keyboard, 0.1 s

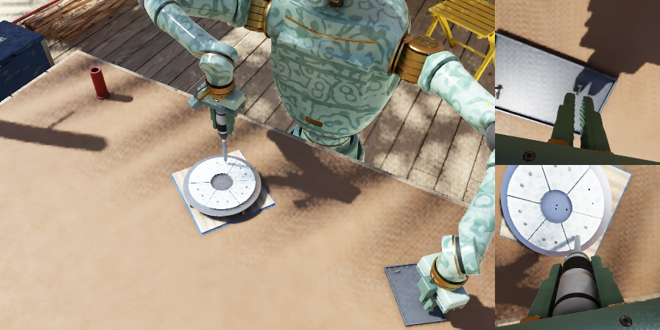R -65 792 842, 1 100 0, -87 1 50, 33. L 409 943 423, 0 100 0, 27 0 -96, 8. Base. Camera 976, 0 75 66, 100 0 0

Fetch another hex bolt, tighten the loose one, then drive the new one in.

R> w1 x10 L> d1 f5 l1
